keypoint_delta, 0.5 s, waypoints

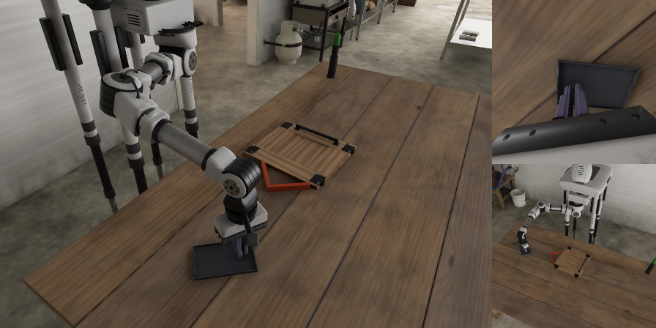R -9 645 515, 0 100 0, -88 0 -48, 6. Base. Camera 672, 0 60 80, 100 0 0

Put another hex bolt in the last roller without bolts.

R501512499495500498503500504 B500500500
